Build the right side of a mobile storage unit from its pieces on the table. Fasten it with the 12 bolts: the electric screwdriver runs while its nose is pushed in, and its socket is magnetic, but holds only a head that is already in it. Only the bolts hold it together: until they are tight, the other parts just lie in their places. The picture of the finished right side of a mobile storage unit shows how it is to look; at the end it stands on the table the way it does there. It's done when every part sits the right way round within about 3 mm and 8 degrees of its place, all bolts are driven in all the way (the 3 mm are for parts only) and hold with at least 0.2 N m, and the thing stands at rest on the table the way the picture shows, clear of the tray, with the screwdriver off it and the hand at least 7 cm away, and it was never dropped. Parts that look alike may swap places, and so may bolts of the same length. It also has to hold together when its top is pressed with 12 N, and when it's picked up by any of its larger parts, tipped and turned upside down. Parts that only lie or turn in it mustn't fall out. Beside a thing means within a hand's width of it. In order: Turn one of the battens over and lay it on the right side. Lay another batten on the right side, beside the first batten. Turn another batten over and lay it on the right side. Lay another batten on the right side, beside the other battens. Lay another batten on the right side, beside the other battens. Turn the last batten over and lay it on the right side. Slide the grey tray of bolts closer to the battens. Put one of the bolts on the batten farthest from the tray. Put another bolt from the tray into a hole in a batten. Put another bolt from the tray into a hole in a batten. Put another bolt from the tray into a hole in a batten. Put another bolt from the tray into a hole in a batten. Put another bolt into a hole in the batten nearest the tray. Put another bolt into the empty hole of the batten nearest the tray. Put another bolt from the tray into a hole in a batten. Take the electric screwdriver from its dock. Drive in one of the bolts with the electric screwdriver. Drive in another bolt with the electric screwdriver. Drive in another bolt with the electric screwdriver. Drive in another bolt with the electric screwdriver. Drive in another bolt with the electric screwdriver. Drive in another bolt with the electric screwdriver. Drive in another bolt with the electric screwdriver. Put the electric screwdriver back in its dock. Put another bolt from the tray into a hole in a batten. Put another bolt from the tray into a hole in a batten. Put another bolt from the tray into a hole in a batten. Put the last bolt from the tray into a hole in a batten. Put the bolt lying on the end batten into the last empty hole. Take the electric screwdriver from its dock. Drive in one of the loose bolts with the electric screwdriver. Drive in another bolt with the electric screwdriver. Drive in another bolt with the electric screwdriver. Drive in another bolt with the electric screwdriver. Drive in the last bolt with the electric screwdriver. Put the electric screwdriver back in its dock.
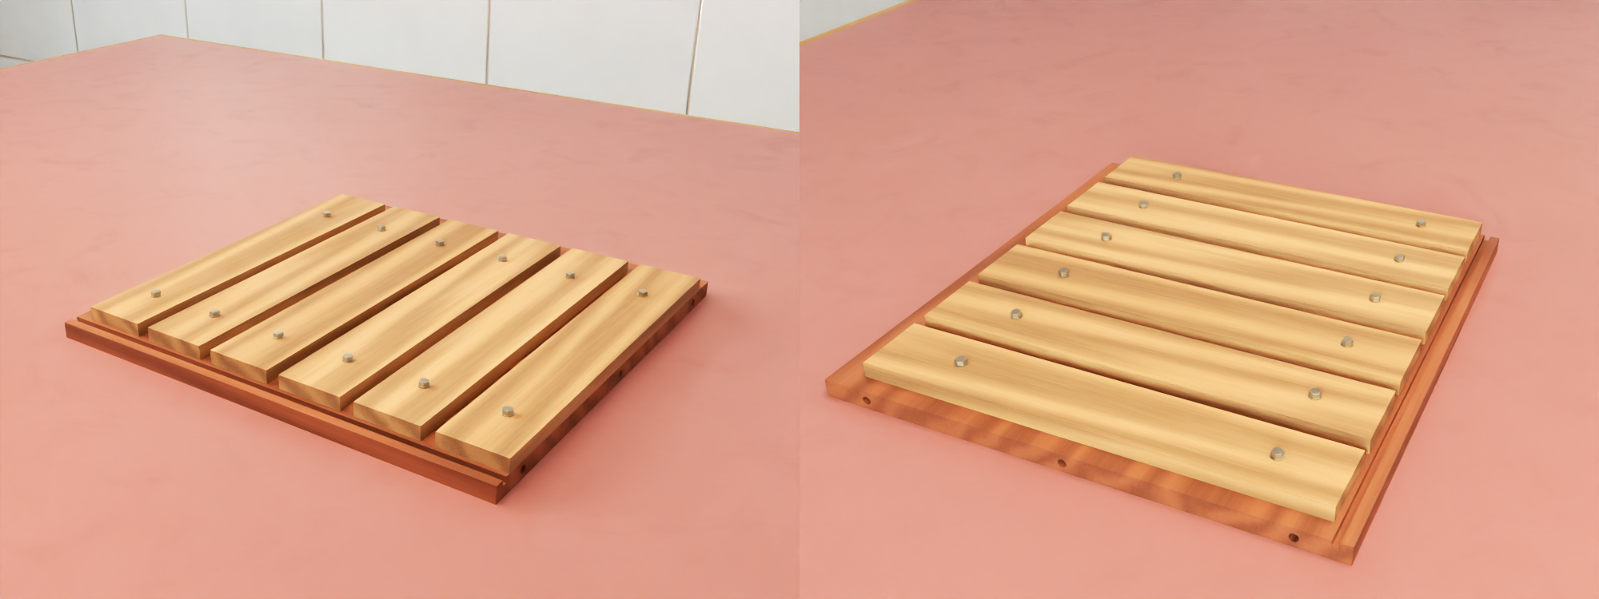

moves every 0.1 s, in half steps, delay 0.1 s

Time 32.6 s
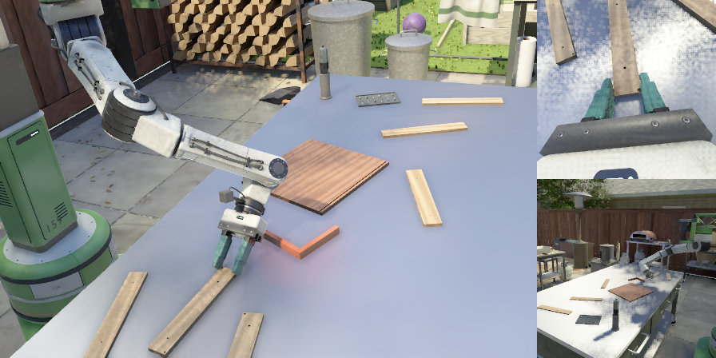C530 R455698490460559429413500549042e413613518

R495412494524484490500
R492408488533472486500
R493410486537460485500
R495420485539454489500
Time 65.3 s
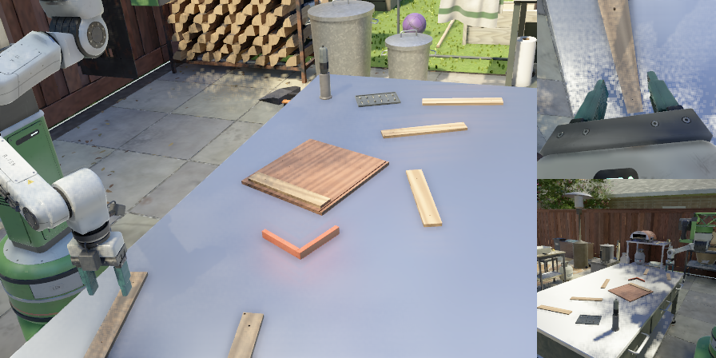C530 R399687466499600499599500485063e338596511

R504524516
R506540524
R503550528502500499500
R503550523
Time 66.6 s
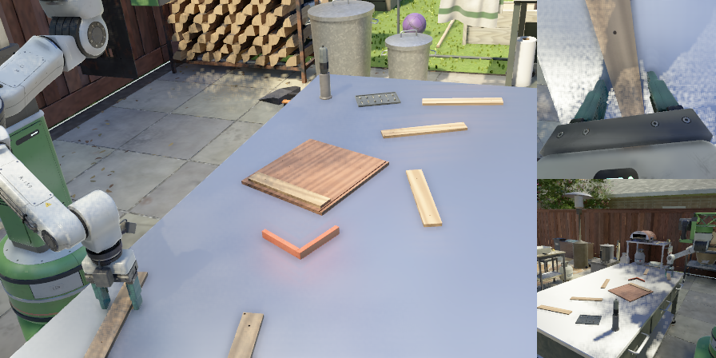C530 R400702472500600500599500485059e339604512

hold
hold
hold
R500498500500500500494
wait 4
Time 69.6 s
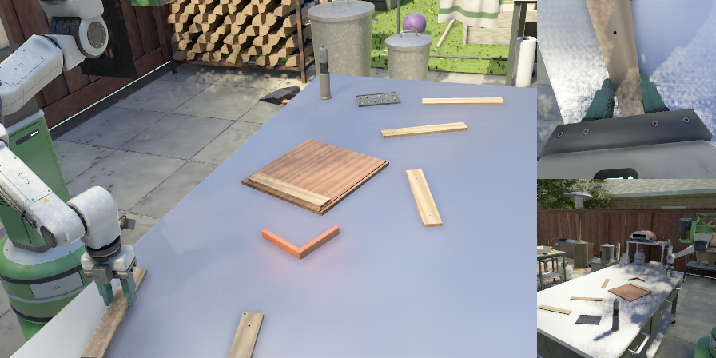C530 R400699472500600500599500485042e339602511

R556456557500532500500
R569470570500540500500
R577484577499546498500
R580492578499548498500
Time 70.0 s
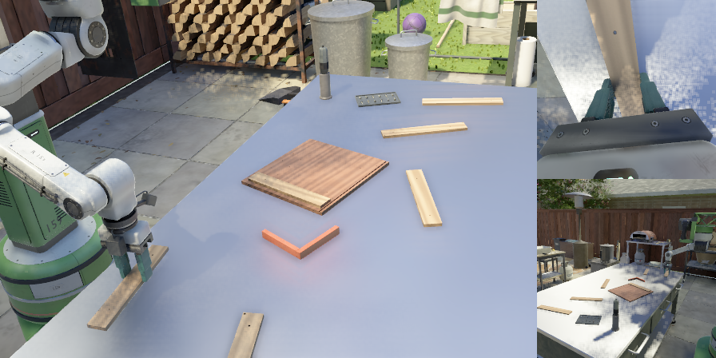C530 R411690483500600499593499464042e341595510

R580496578499548498500
R580498578499546498500e558508486
R578498579499546498500
R576498580499548498500
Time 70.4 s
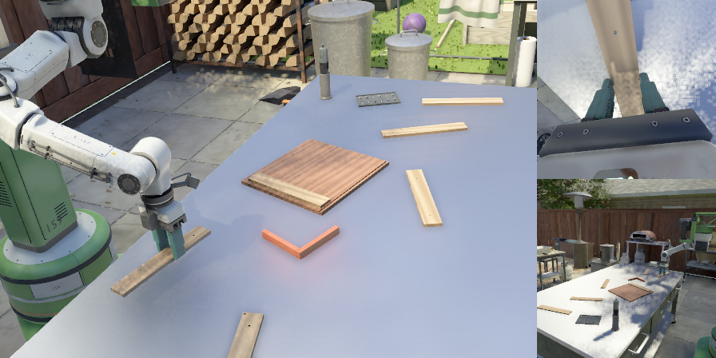C530 R428689499501600498576498435042e353594507

R578496579499548498500
R578498579499546498500
R580498578499546498500
R581498580497548499500e591520508
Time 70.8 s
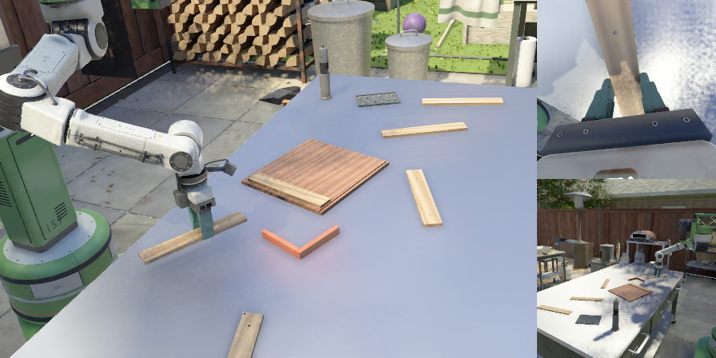C530 R444689516501600497550497413042e369596505

R579498581497548499500
R579498581497548499500
R578502579497546499500
R580500578497546499500
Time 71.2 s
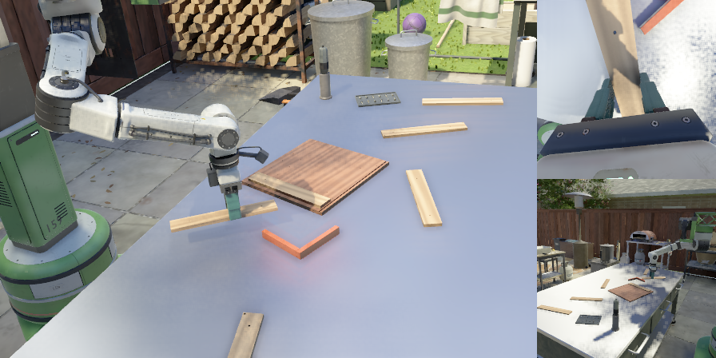C530 R461689533500600495517495402042e389600507

R576500578498548501500
R576498578498548501500
R576498578497546499500
R578496579497546499500
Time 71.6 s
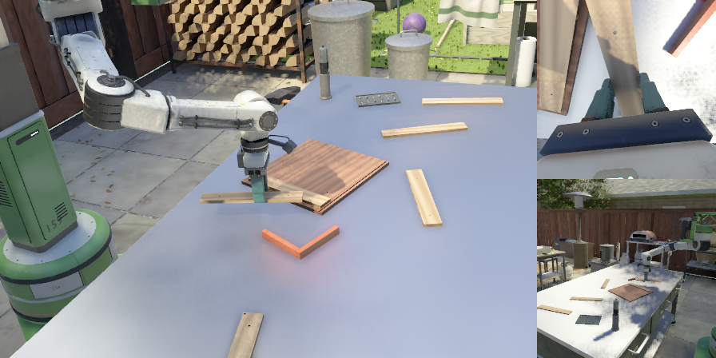C530 R477689549498600494483494402042e410604515

R578500579497546499500
R576502578498546501500
R568504568500542500500
R559504560500536500500
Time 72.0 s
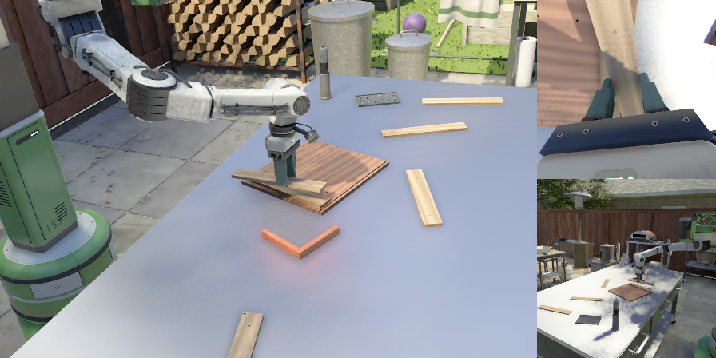C530 R493689565495600493452492413042e429608528

R547508548499528498500
R536510536497520499500
R521514519500512500500
R508516507500506500500
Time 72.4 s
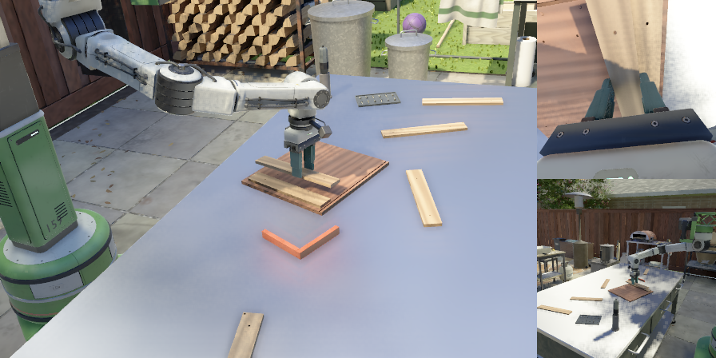C530 R504691576494600494434491425042e439610539

R501510502
hold
hold
hold
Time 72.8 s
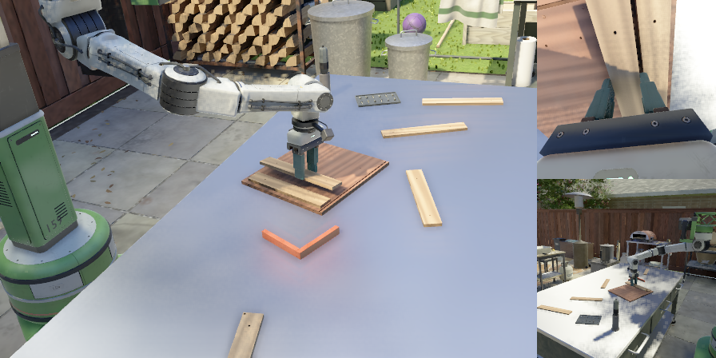C530 R505693577494600494432491427042e440611540

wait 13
R499506498
R499516498
R499522498
R500522500
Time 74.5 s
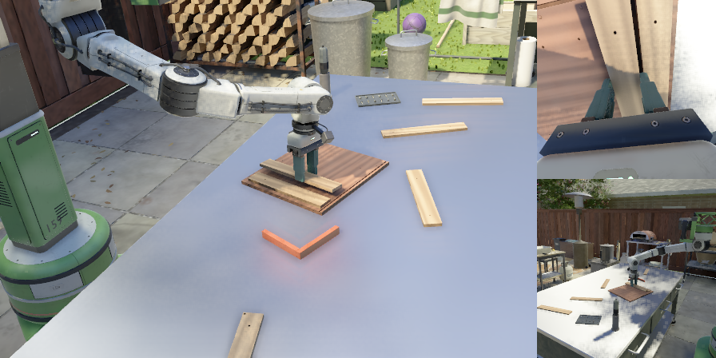C530 R505695577493600494432491427042e440612541

R500520500
R500514500
R500508500
R500502500
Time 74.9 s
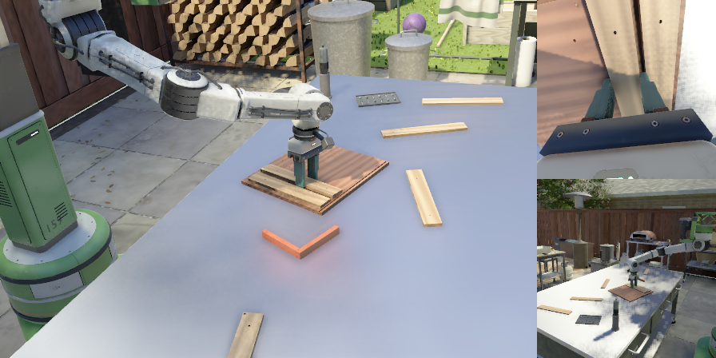C530 R505699577493600494432491427042e440615542

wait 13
R500500500500500500514
R500500500500500500509
hold
hold
hold
hold
hold
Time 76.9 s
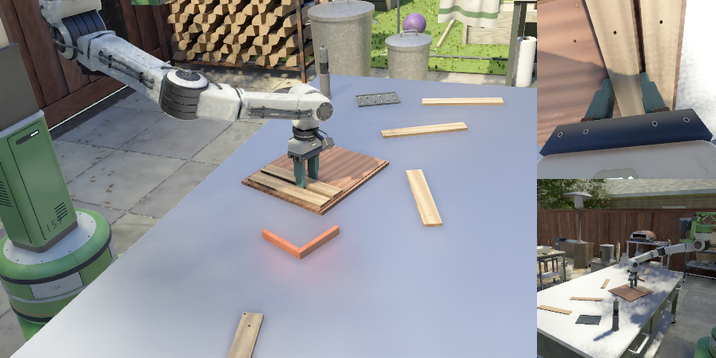C530 R505699577494600494432491427047e440615542

hold
R498498501
R498492501
R500486500
R500488500
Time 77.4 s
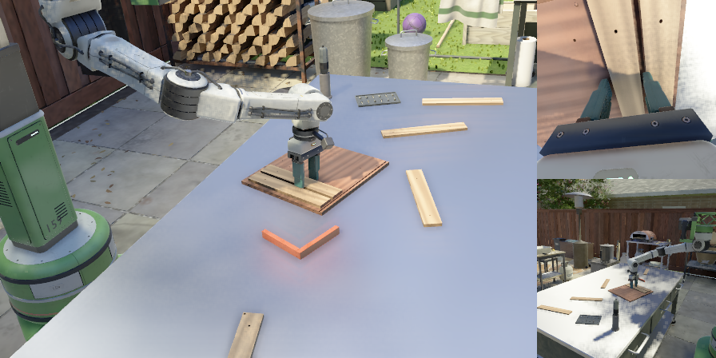C530 R505699577494600494432491427051e440614542

R500494500
hold
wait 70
R500498500
R500488500
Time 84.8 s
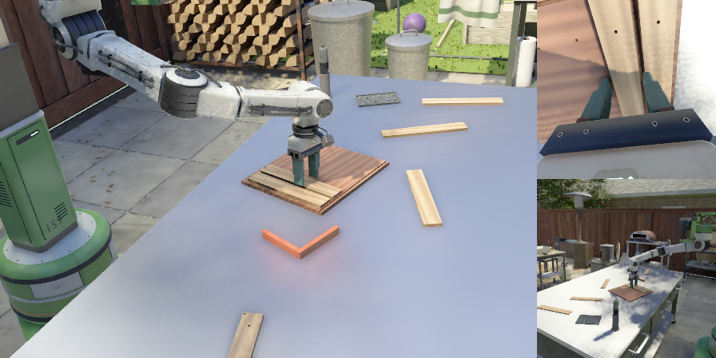C530 R505697577494600494432491427051e440614541

R499474498
R495468480496504497500
R489468456494510492512
R483474428489518488500e459482449
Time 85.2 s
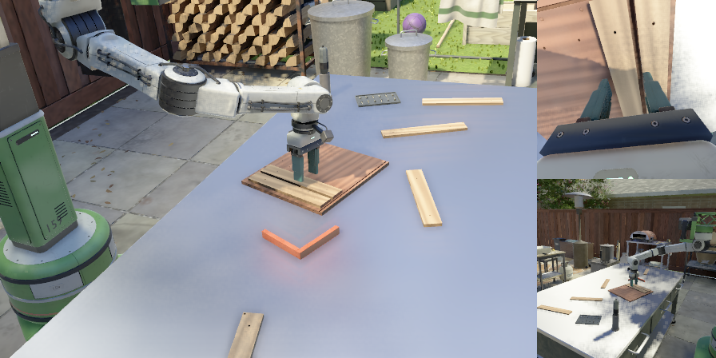C530 R505693575495600493431491428051e440611539

R479482405486524485500
R474488392483526484500
R471492389483526484500
R472496391481526485500
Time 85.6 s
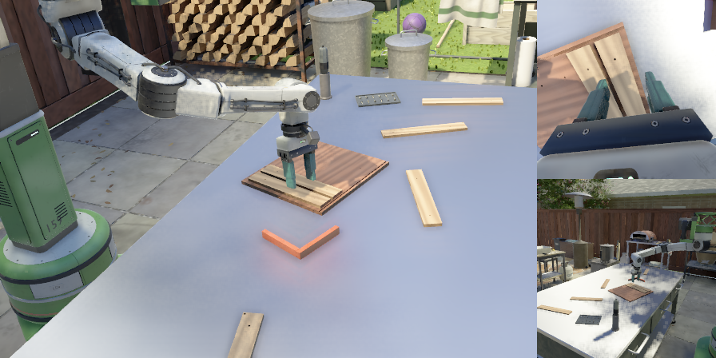C530 R500689557503599484420493440061e430607528

R472498391479526486500
R470498392479524486500
R469496390478524488500
R469496390477526489500
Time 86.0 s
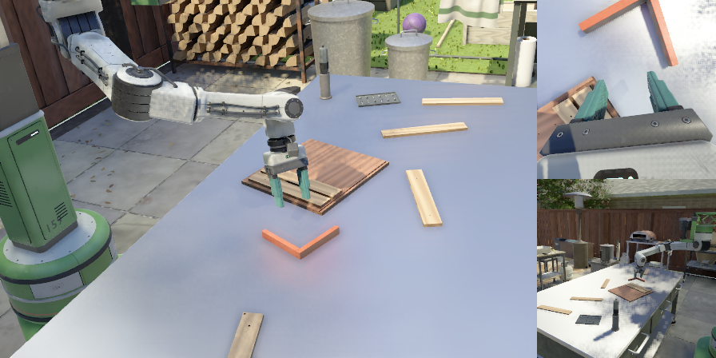C530 R494689534509595469410495457063e419603520

R470496392477526489500
R469496390478526491500
R466496389476524492500
R466496389477524494500
